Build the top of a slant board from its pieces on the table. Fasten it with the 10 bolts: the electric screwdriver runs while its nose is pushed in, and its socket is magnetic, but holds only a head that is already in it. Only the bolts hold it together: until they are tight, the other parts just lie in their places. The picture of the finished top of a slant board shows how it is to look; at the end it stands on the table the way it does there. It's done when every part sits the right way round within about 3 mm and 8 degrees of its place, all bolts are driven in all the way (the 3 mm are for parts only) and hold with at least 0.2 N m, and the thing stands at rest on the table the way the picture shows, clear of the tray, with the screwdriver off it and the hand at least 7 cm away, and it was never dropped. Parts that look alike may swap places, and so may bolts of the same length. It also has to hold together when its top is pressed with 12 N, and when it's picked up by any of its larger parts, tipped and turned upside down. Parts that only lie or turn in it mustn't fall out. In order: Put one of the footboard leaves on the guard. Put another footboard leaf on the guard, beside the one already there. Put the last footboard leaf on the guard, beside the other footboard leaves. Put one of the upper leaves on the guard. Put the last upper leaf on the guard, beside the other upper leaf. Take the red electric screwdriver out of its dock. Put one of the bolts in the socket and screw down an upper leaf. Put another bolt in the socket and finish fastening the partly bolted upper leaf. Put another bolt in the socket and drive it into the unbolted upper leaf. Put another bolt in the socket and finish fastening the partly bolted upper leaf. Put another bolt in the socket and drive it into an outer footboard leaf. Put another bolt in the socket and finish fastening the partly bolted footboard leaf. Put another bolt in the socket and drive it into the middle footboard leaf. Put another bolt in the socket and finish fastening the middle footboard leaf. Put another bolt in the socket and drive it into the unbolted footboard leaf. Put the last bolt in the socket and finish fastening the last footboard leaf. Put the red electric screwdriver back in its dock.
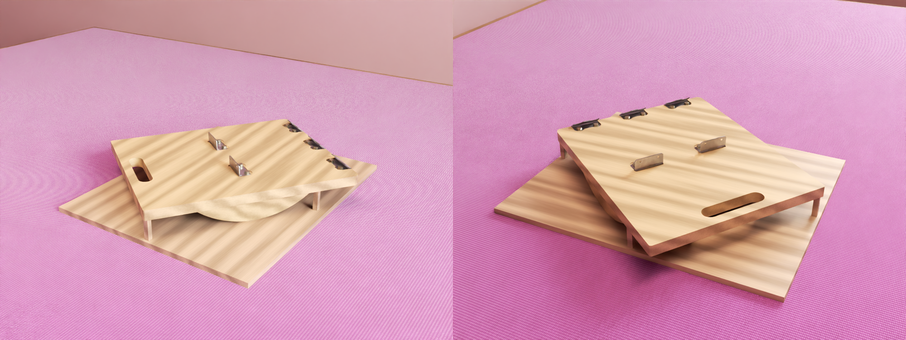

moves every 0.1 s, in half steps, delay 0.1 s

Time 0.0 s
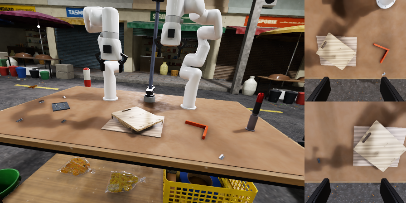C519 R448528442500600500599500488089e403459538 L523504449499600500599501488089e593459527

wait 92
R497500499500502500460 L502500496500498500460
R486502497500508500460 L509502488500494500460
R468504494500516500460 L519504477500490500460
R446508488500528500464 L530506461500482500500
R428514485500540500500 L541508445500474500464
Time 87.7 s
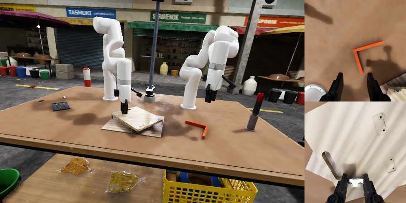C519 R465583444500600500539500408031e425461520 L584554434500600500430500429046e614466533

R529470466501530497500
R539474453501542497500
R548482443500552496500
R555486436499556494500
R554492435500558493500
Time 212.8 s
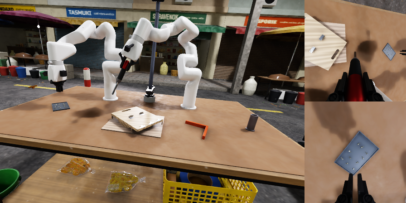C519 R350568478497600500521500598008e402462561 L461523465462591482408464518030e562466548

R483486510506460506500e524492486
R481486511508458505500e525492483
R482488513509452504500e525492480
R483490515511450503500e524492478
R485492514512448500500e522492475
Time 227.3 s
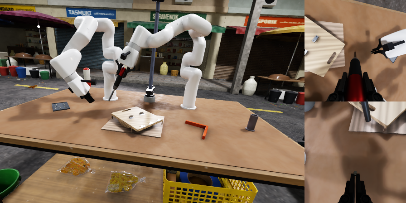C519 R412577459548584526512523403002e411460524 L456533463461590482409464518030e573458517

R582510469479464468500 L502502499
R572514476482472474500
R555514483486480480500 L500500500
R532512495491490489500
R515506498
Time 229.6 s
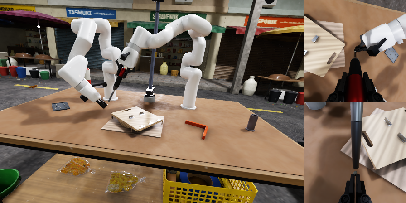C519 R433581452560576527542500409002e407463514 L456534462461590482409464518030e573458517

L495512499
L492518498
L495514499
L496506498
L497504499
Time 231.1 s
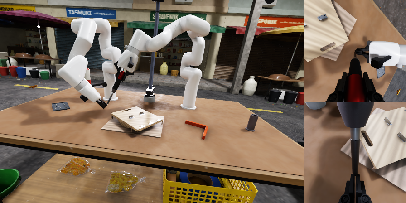C519 R433581452559576527542500409002e407463514 L455538462460590481418456463030e571458515

L500500500520450509500
L502500499521450511500
L502500499521450511500
L500498500521450508500
L500498500516460507500
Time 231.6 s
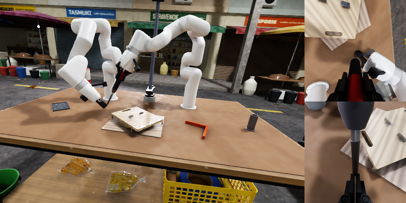C519 R433580452559576527542500409002e408463514 L455539462461590481450462422030e570459515

L500500500
L500500500500500500500
hold
L500500500499502498500
hold
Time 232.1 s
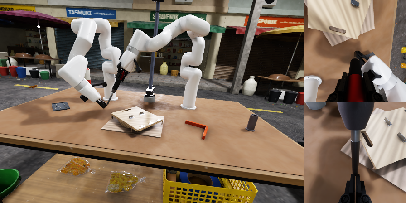C519 R433581452559576527542500409002e407463514 L455539462461590482460465415030e570459515

hold
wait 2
R500500500500498500503
hold
hold
R495496499502502499500 L503490498
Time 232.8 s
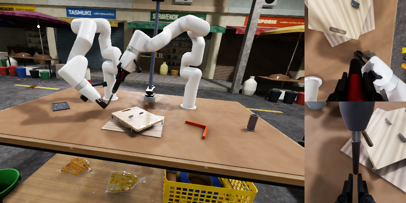C519 R433581452559576528542500409008e407463514 L455539462462591482460466415030e570459515

R487490498503502501500 L511484498499500498500
R468482501504508507500 L529478490503500493500
R450478507508514514500 L546474479506500487500
R429480517515522521500 L564474464509500480500
R414484528519528528500 L580482459512500474500
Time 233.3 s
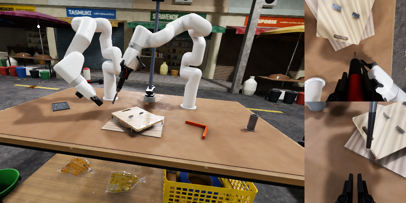C519 R424577453556578527534508406008e408462517 L462535458469594484457471414030e573458517

R401488534520536533500 L592488447514498473500
R400494539519538535500 L590496448516498472500
R397496539518540538500 L583508452513498471500
R397500539518542538500 L570516460511500475500
R397504539516542537500 L549522473509500483500
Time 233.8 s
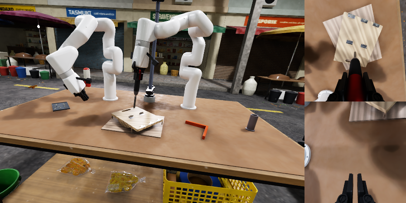C519 R398574463539589525494530405008e411459526 L485534446493600496453493412030e573458514

R396508541513544537500 L534528482505500490500
R397512539510544536500 L515522493
R400516539509544534500 L503514498
R399520538507546535500 L499504498
R397522539506546536500
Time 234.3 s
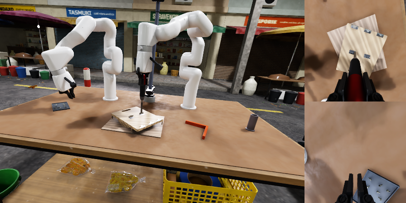C519 R370577474520595523446530421008e411458531 L491540442500600499453499412030e571459511

R399528538503546536500
R400528535498546536500
R408534534499544533500
R418536531497538530500
R442538521496526521500
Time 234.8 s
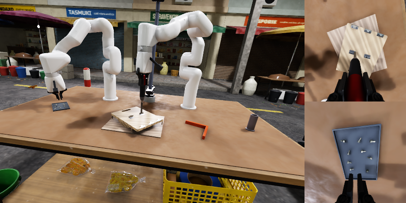C519 R344585484499598521412510453008e406459529 L491540442500600499453499412030e571459511

R460536515497518514500
R481526504498508508500
R494518501
R501510497
hold
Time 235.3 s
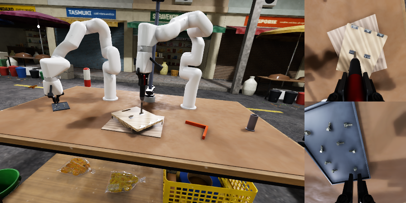C519 R336592487493598520407501464008e399461525 L491540442500600499453499412030e571459511

hold
hold
hold
hold
hold
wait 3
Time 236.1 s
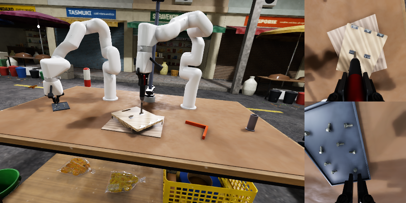C519 R336592487493598520407501463008e399461525 L491540442500600499453499412030e571459511

hold
hold
hold
hold
hold
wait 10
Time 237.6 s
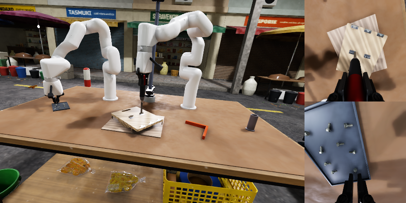C519 R336592487493598520407501463008e399461525 L491540442500600499453499412030e571459511

hold
hold
hold
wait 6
R499500503495500499500 L501502502
R499502503486500497500 L503504501
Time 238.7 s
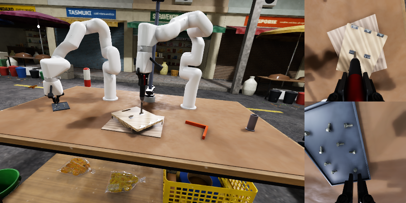C519 R336592487493598520407501463008e399461525 L491540442500600499453499412030e571459511

R499506503488500496500 L503504501
R502510499 L500502500
R502510499 L500502500
R501508502 L500504500
R500506500 L500504500
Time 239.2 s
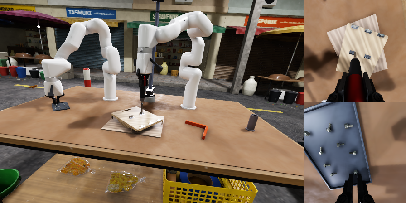C519 R336594487495599513407500463008e399461525 L491542442500600499453499412030e571459511

R500504500 L500504500
L500506500
L500510500
hold
R500502500500500500495
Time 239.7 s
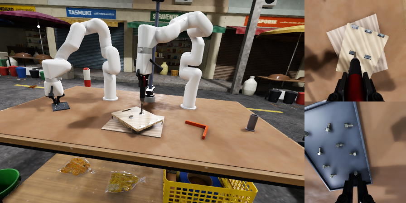C519 R336595487495599513407500463008e398461525 L491542442500600499453499412030e570459511

hold
hold
R500502500500500500494
hold
hold
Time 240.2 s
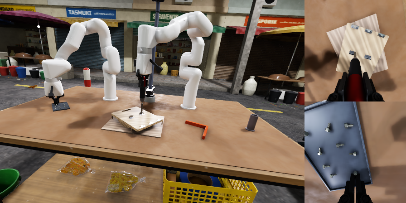C519 R336595487495599513407500463002e398461525 L491542442500600499453499412030e570459511

hold
hold
hold
hold
hold
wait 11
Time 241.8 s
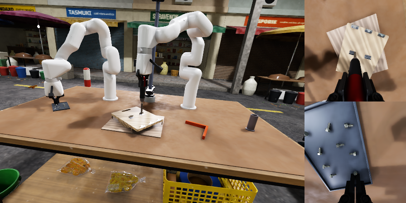C519 R336595487495599513407500463002e398461525 L491542442500600499453499412030e570459511

L501504502
L501500502
L500498500
L500494500
hold
L499492498
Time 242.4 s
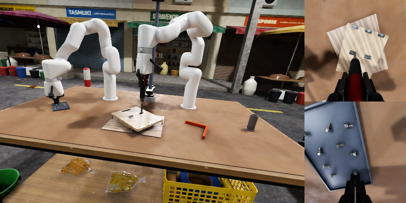C519 R336595487495599513407500463002e398461525 L491542442500600499453499412030e571459511

hold
L500496500
hold
hold
hold
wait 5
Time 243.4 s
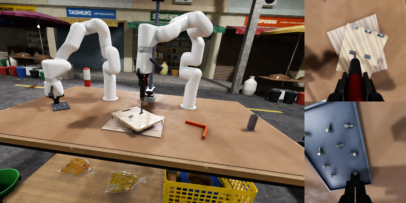C519 R336595487495599513407500463002e398461525 L491541442500600499453499412030e571459511

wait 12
L497498499
L497500499
L500502500
L500504500
L500504500
L500504500
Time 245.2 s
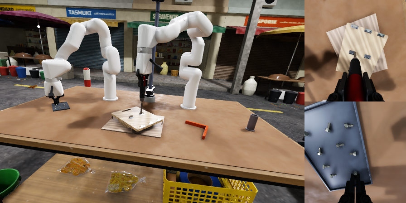C519 R336595487495599513407500463002e398461525 L490542442500600499453499412030e570459511

L501504502
L501508502
hold
hold
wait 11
L500502500
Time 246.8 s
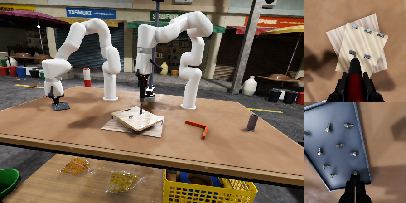C519 R336595487495599513407500463002e398461525 L490542442500600499453499412030e570459511

L500496500
L500494500
L500492500
hold
L500494500
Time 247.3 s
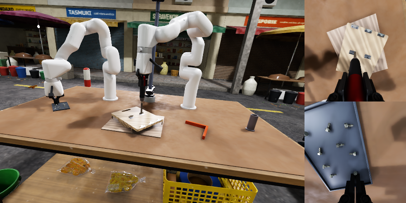C519 R336595487495599513407500463002e398461525 L490541442500600499453499412030e570459511

hold
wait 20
L502500499
hold
L500502500
L498502501
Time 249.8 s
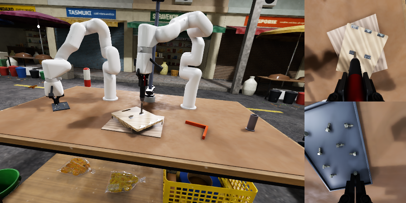C519 R336595487495599513407500463002e398461525 L491541442500600499453499412030e571459511

L501504502
L500504500
L500504500
L500506500
L500502500
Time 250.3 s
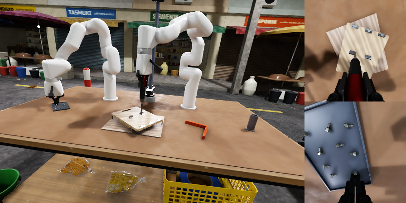C519 R336595487495599513407500463002e398461525 L491543442500600499453499412030e570459511

hold
hold
hold
hold
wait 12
L500500500
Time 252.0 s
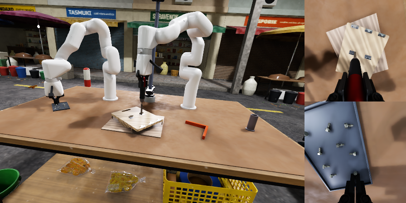C519 R336595487495599513407500463002e398461525 L491543442500600499453499412030e570459511

L500502500
L501504502
L501508502
L503510501
L501510502
L501510502
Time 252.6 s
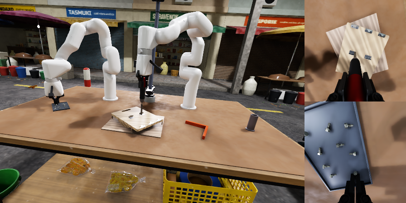C519 R336595487495599513407500463002e398461525 L491543443500600499453499412030e570459511

L501512502
hold
hold
hold
hold
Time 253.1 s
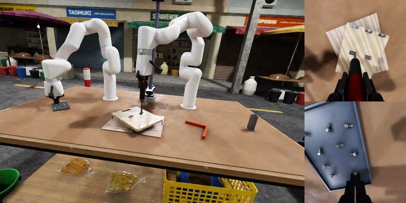C519 R336595487495599513407500463002e398461525 L491544443500600499453499412030e570459511

hold
hold
hold
hold
L503508501
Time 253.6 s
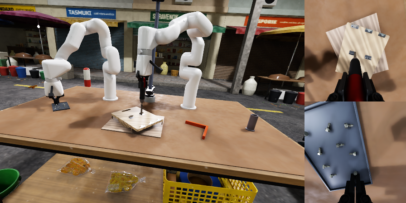C519 R336595487495599513407500463002e398461525 L491544443500600499453499412030e570459511

L503504501
L500502500
L500500500
hold
hold
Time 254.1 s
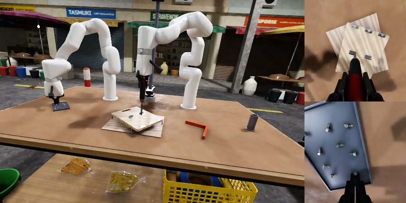C519 R336595487495599513407500463002e398461525 L491543443500600499453499412030e570459511

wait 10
R500498500
R502490499 L500504500
R509478495501496497500 L500506500
R523468491503490493500 L501508502
R542462484504480488500 L503508501
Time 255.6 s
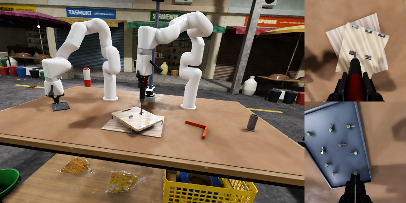C519 R337593487496599513407501462002e400461526 L491544443500600499453499412030e570459511

R564460475503468482500 L503510501
R581464468504460476500
R590470464504456472500 L500510500
R597474463502454468500
R601478462499454468500
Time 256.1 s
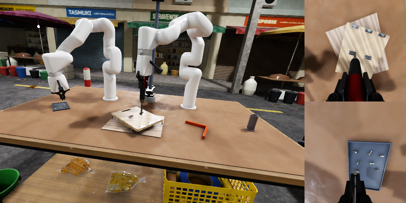C519 R355583480508598517425517437002e409459531 L491544442500600499453499412030e570459511

R602482464498454469500
R603484461497452467500 L501510502
R601486462494454466500
R604490463493456465500
R600494461489458467500
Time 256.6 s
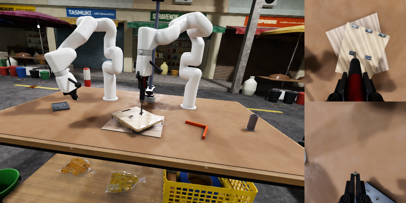C519 R383578470528594522466530411002e412458530 L491544443500600499453499412030e570459511

R600496461488458465500
R603500461486458464500
R603504461483458464500
R598508462481462465500 L501508502
R599510463481464465500
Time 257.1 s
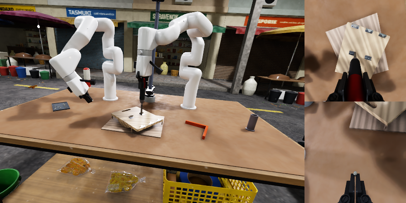C519 R410577459546585525513522403002e410460523 L491544443500600499453499412030e570459511

R587512471484470470500
R574514479487476478500e485512467
R553512487489484486500
R528510497495494491500
R514506501
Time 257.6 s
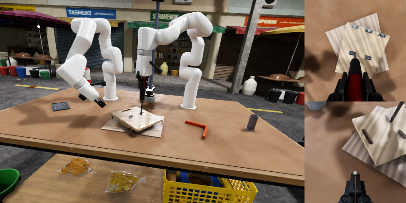C519 R431580452558576528541502409002e407463514 L491544443500600499453499412030e570459511

R505504501499500498500
hold
R498500501
hold
hold
hold
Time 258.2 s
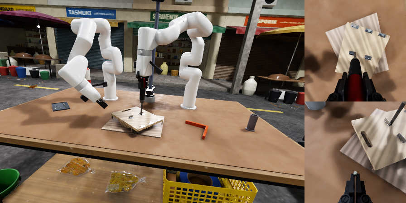C519 R433581452560575528542500409002e407463514 L491544443500600499453499412030e570459511

hold
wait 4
L501504502500496500500
L500500500500492500500
L500494500499492498500
L500490500
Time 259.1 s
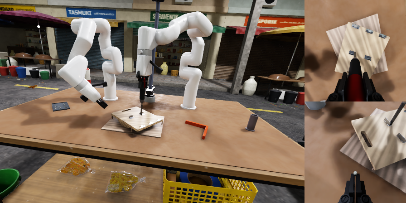C519 R433581452560575528542500409002e407463514 L491544443500600499456499410030e570459511

L502490499500500500500
L501490497
hold
hold
hold
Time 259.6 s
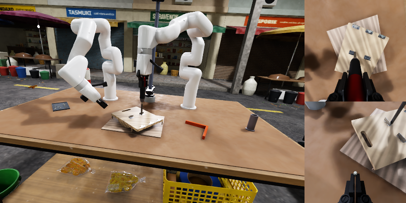C519 R433581452560575528542500409002e407463514 L491543442500600499457499410030e570459511

hold
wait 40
L500496500
L500488500
L498478501498502501500
L493464504498510504500
